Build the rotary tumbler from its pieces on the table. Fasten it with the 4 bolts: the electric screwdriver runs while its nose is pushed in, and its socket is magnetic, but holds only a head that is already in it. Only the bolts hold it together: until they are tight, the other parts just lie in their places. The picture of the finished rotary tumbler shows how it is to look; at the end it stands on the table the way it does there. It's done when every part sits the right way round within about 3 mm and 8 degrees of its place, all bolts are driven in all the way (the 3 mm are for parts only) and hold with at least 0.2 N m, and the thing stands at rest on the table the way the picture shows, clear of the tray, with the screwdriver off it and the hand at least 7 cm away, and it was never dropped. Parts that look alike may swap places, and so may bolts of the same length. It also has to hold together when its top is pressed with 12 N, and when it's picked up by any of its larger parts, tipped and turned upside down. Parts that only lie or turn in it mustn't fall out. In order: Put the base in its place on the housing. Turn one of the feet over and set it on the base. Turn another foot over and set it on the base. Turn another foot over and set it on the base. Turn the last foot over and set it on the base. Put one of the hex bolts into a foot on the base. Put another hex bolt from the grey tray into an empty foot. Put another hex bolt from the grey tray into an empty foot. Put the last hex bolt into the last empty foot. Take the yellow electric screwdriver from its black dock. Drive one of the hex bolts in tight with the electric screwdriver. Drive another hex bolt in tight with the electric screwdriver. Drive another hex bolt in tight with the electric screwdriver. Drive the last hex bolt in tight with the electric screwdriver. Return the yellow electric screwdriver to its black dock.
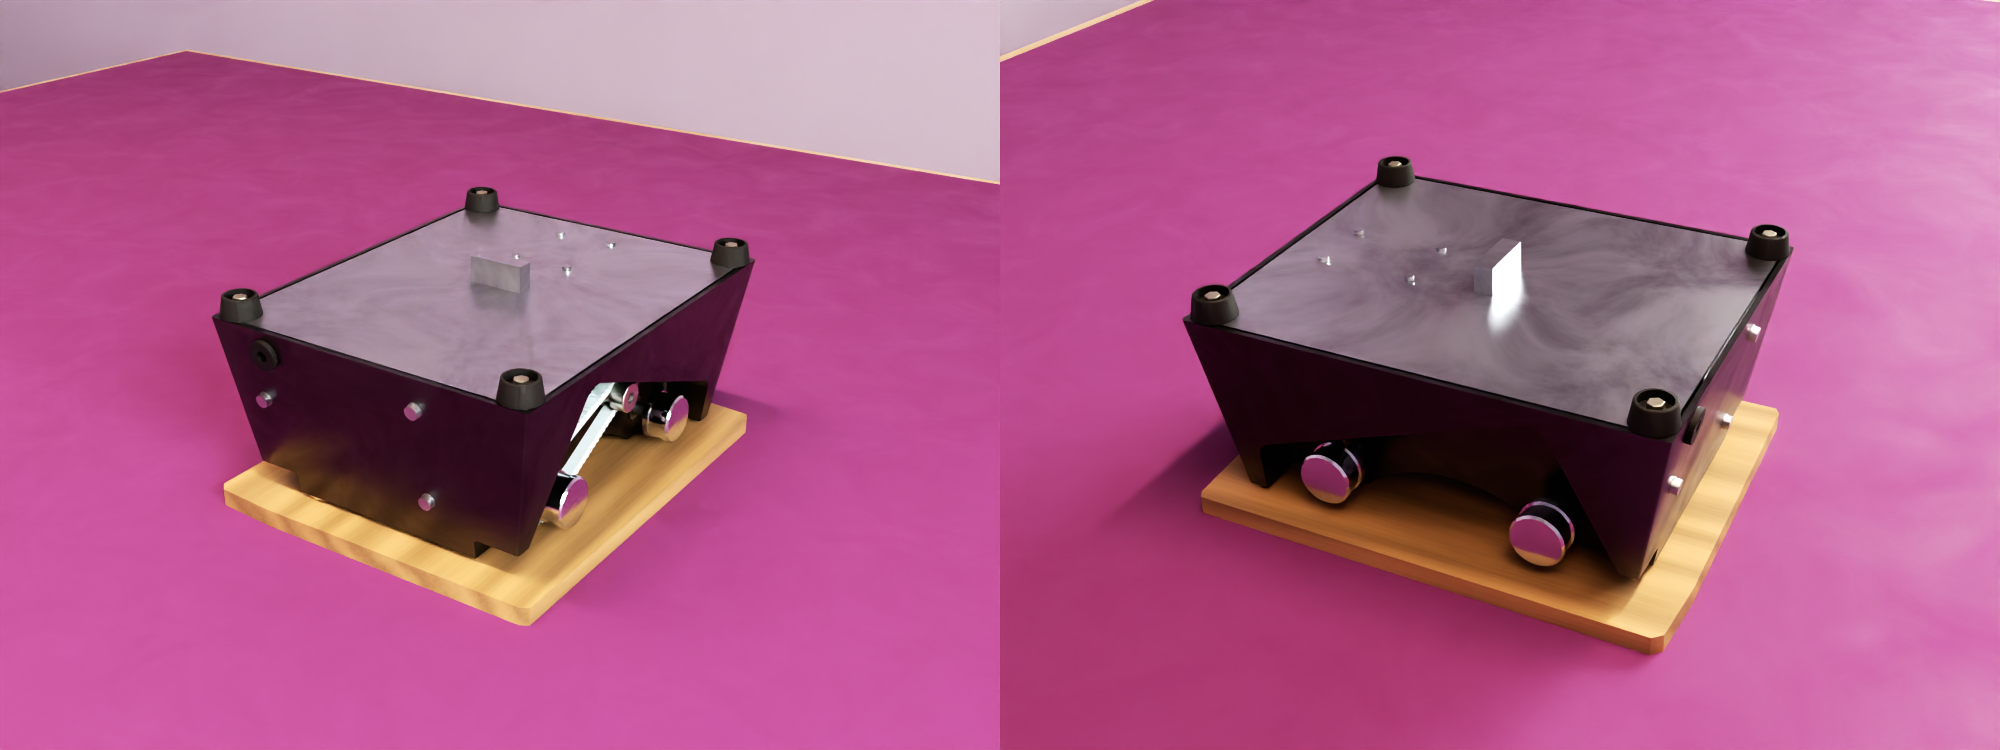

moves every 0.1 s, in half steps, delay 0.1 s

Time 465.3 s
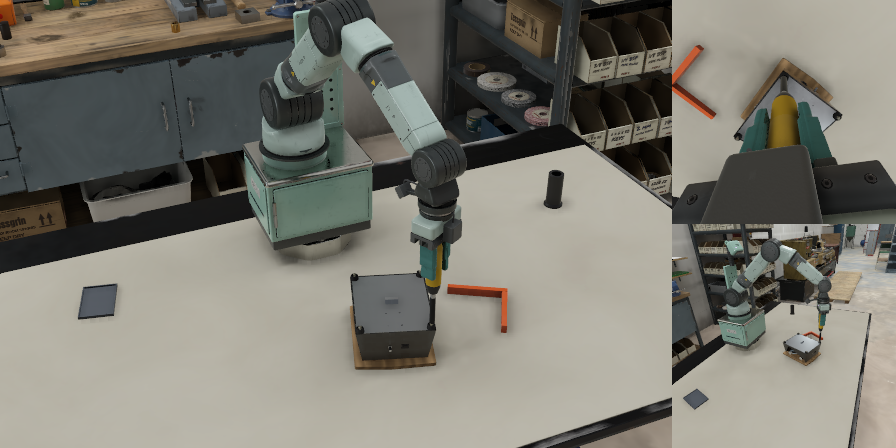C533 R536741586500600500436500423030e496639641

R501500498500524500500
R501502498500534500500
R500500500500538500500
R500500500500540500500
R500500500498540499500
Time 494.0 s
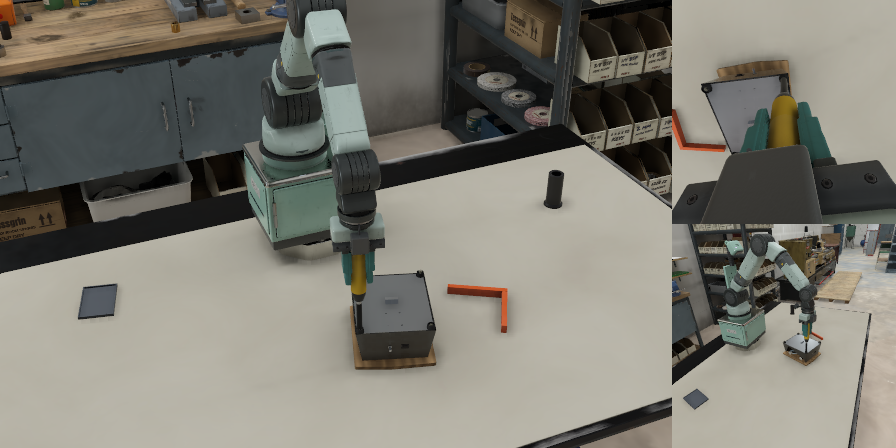C533 R500744584500600500401500490030e484632644

hold
R500510500
hold
hold
hold
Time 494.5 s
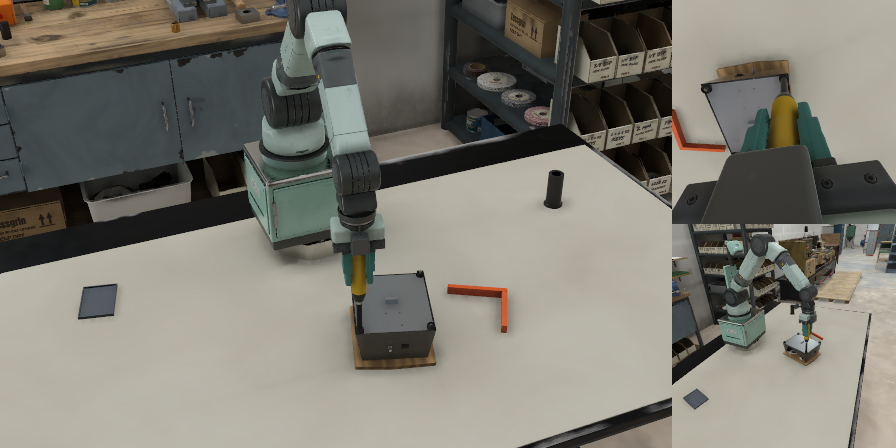C533 R500744584500600500401500490030e484632644

hold
hold
R499508502
hold
hold
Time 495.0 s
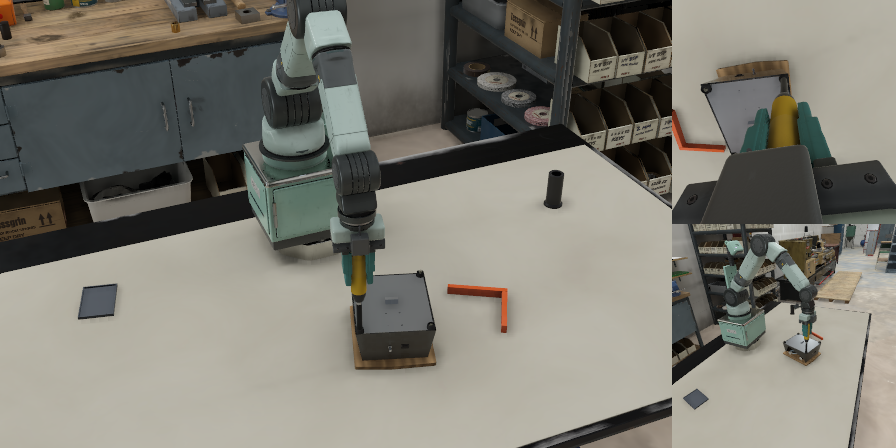C533 R500744584500600500401500490030e484632644

hold
R500508500
hold
R499508502
R499508502
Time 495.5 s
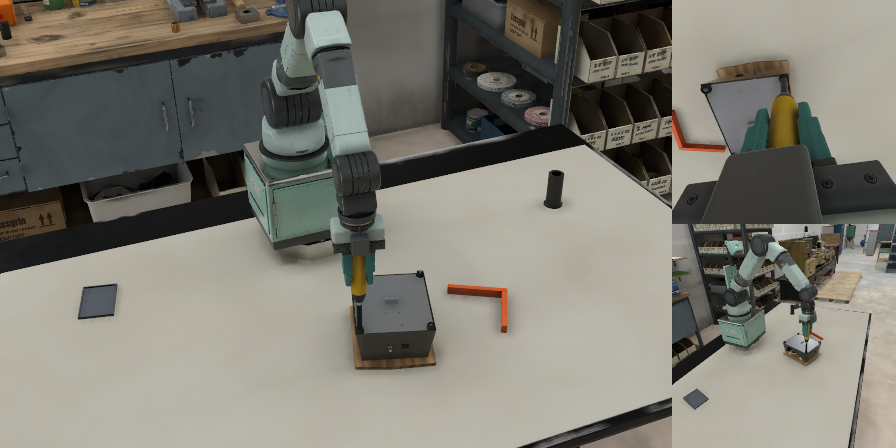C533 R500744584500600500401500490030e484633644

hold
R500508500
hold
R499510502
hold
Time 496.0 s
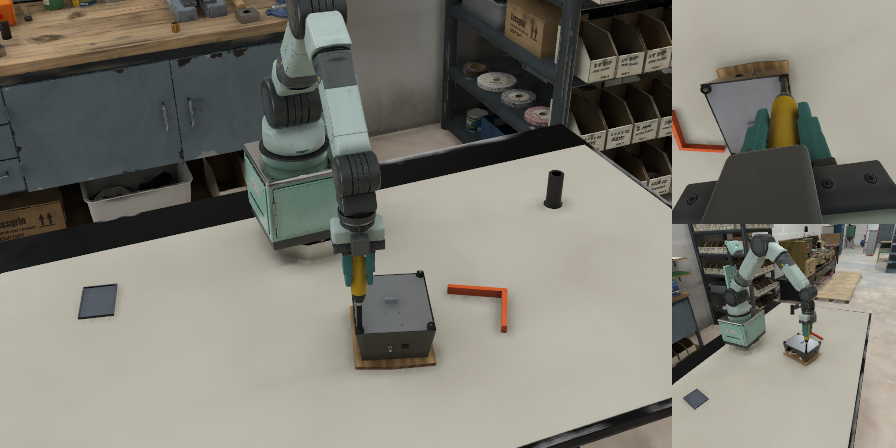C533 R500744584500600500401500490030e484633644

hold
hold
hold
hold
hold
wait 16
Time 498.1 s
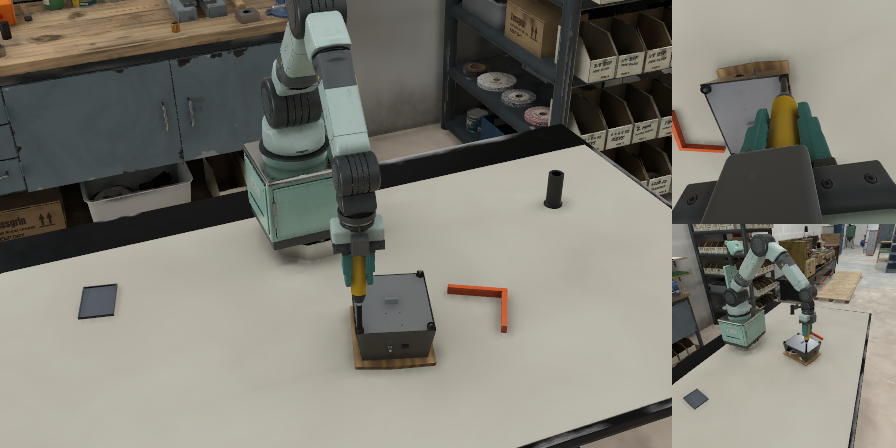C533 R500745584500600500401500490030e484633644

hold
hold
hold
hold
hold
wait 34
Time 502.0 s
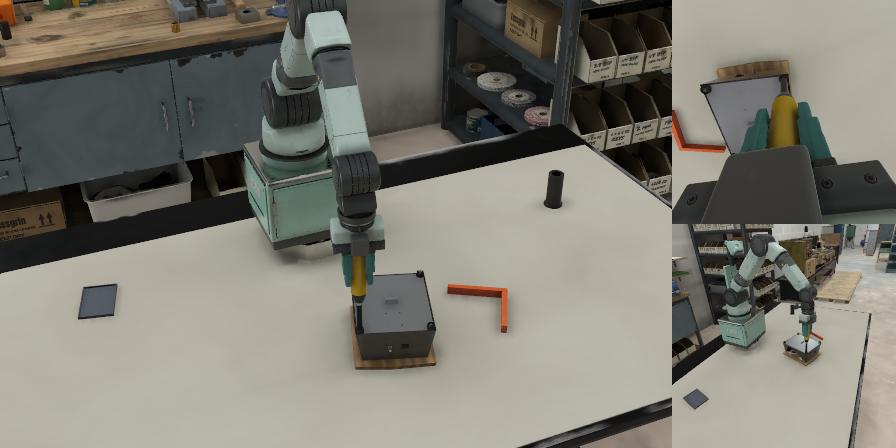C533 R500745584500600500401500490030e484633644

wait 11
R500506500
R500502500
R501498503
R501492503
R500486504
R501476510
R500464521
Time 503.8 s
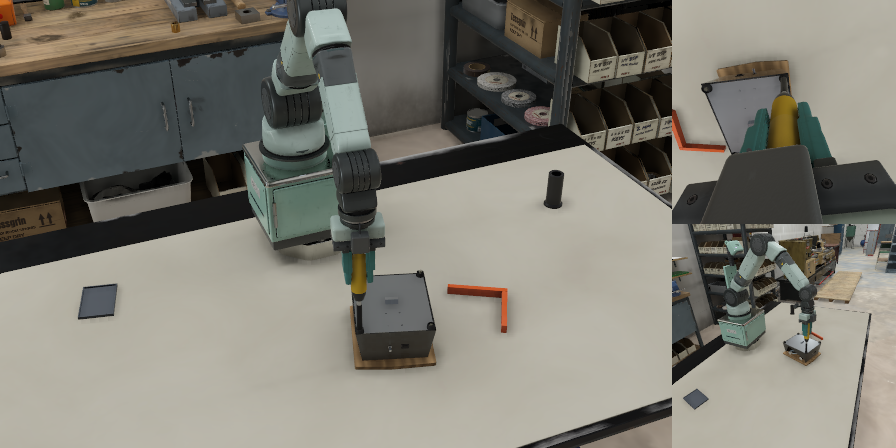C533 R500743584500600499401500490030e484632645

R499462541
R494464573
R495474596
R497486605
R497498609
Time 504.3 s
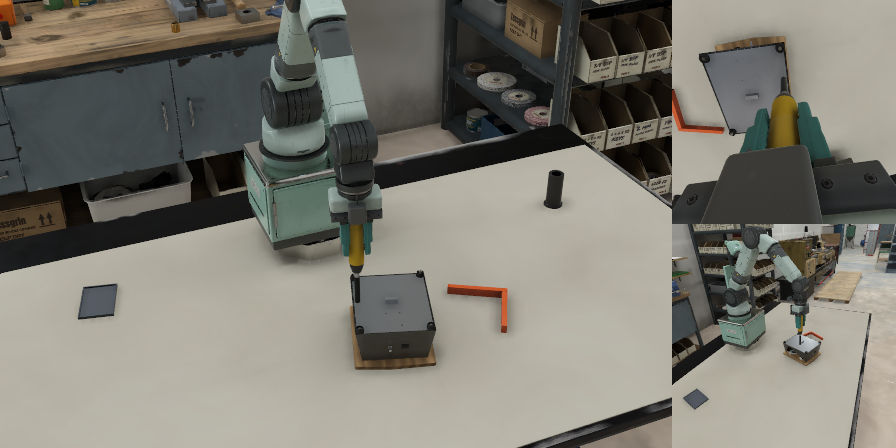C533 R499735601500600500401500490030e481621662

R493508607
R494514594
R496520570
R499518541
R500510521
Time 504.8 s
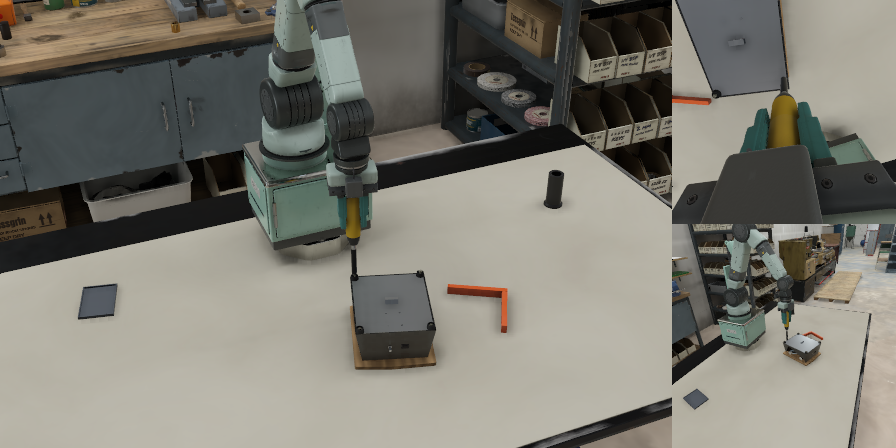C533 R498738623500600500401500490030e479616672

R500504507
R500500500
hold
hold
hold
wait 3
